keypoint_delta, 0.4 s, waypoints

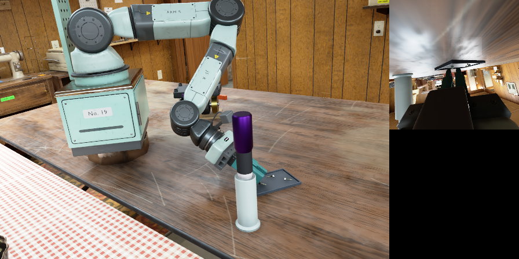R 111 380 681, 73 56 -40, 48 0 87, 11. Camera 408, -4 35 94, 99 10 0

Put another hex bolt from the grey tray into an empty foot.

R501507499499501500499501499
